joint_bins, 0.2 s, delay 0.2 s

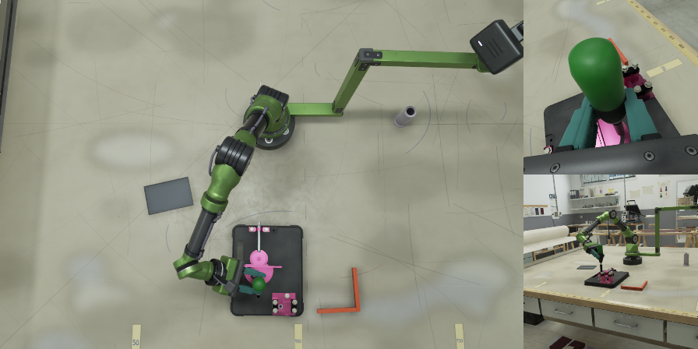R joints 23 41 -3 81 29 97 28, 502 -37 172, 22 80 -56, 96 -27 0, 36. Camera 417 -34 1364, -18 1 -98, 0 100 1

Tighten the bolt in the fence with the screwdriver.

128 128 129 127 130 129 128 55
